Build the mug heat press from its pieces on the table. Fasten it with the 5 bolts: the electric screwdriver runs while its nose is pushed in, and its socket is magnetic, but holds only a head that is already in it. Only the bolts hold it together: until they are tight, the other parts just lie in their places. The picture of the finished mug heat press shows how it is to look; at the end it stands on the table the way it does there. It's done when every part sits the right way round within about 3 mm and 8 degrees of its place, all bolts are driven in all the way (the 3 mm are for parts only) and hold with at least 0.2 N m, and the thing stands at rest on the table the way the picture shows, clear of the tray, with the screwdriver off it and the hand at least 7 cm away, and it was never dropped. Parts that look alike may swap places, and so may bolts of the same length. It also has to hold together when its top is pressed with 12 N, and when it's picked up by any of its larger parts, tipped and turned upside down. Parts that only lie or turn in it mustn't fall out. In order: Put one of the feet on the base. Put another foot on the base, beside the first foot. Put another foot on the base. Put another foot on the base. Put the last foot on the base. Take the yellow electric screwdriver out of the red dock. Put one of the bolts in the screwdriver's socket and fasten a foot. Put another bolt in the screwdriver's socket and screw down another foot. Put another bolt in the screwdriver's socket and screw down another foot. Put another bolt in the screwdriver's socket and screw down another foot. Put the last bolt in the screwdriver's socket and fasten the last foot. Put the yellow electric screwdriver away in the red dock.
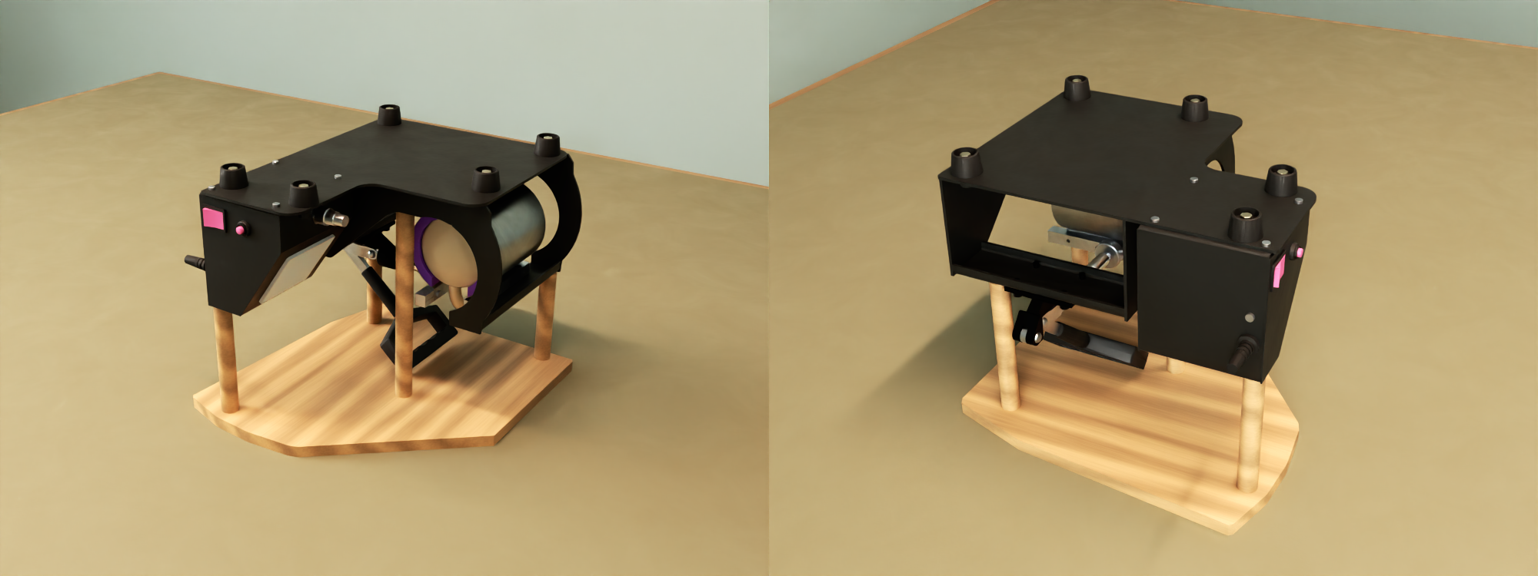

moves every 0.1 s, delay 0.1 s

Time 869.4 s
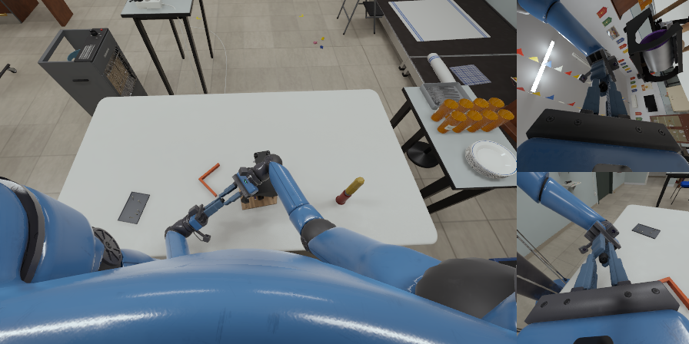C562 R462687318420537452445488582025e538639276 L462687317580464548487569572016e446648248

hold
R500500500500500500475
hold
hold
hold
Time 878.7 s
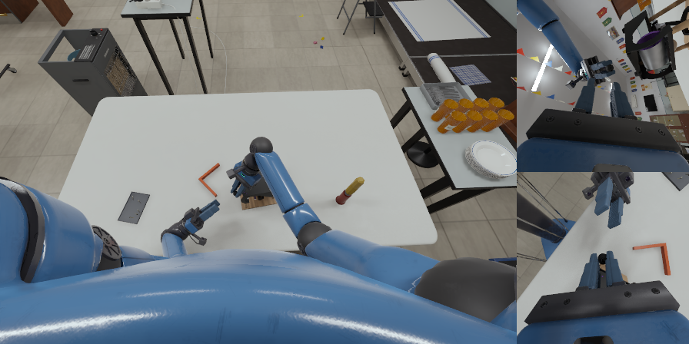C562 R476687326468591473424492564016e534640272 L457689314580464548487569572030e444648250

R517499510520495477500
R514500508516496481500
R511502506512497486500
R507503504507498491500
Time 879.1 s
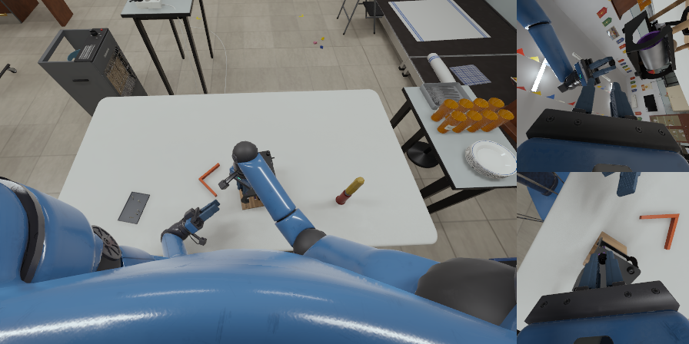C562 R482687330496600497418499558016e532641269 L457689314580464548488569572030e444648250

R503503502503499496500
hold
R500501500500500499500
hold
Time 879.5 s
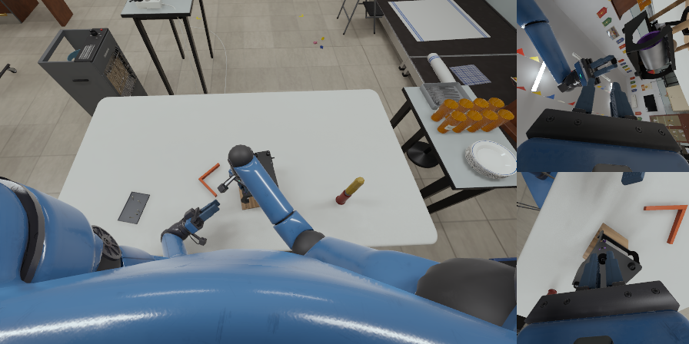C562 R483688331500600500418500557016e531641268 L457689314580464548487569572030e444648250

R500500499
hold
hold
hold
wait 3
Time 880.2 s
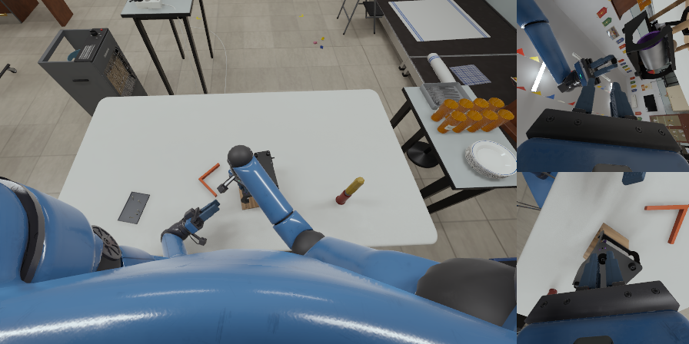C562 R483688330501600500418501557016e531641268 L457689314580464548487569572030e444648250

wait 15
R500502500
R500504499
R499508499
R499512499
R499512498
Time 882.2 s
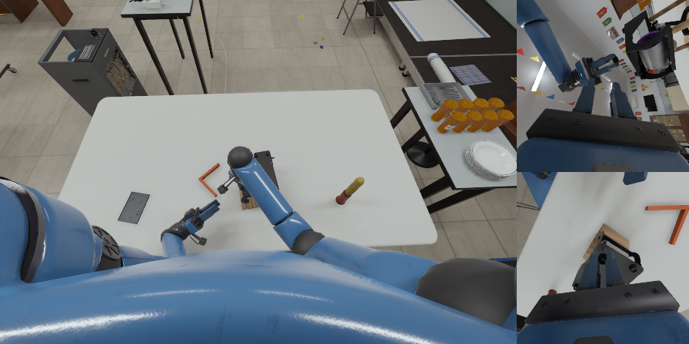C562 R483691330501600500418501557016e531641268 L457689314580464548487569572030e444648250

R499511498
R499509499
R500507500
R500505501
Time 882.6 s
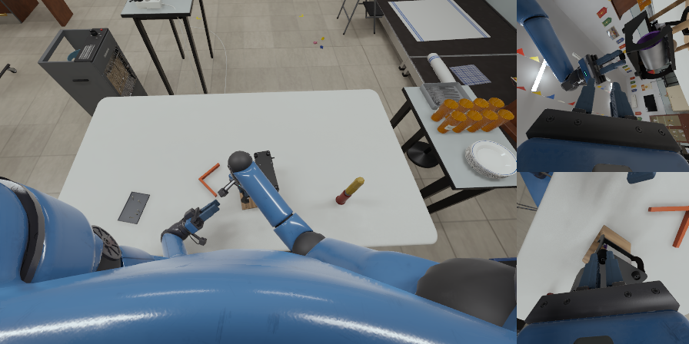C562 R483695330501600500418501557016e532641267 L457689314580464548487569572030e444648250

R500504501
R500502500
R500503500
hold
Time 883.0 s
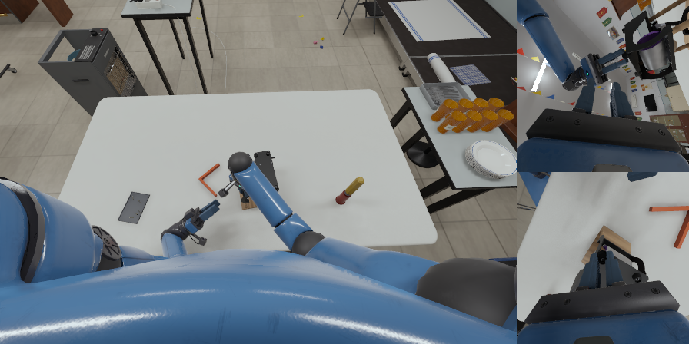C562 R483696330501600500418501557016e532641268 L457689315580464548487569572030e444648251

R500503501 L499500501
hold
hold
hold
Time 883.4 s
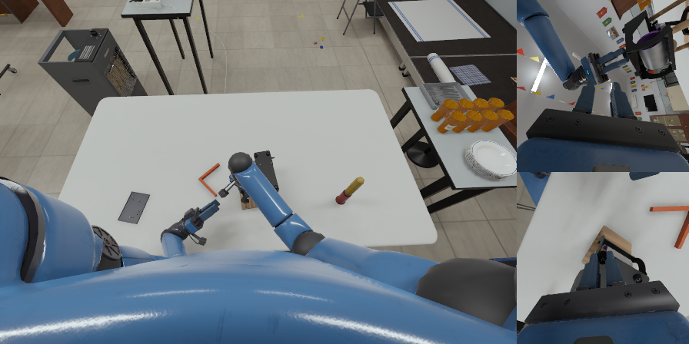C562 R483697330501600499418501557016e532641268 L457689315580464548487569572030e444648251

R500501501501500501500
hold
hold
hold
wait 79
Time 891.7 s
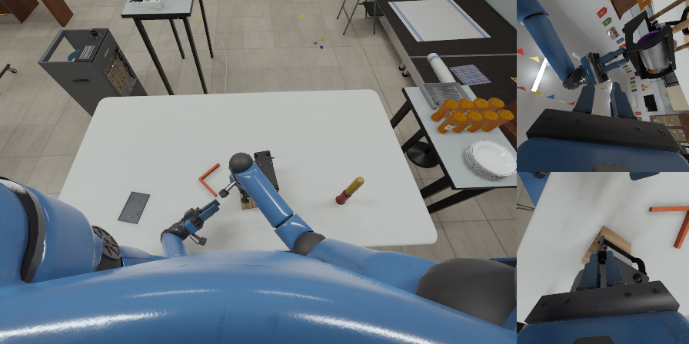C562 R483697330500600500418500557016e532642267 L457689315580464548487569572030e444648251

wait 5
R500501501500500500514
R500501501500500500513
hold
hold
hold
hold
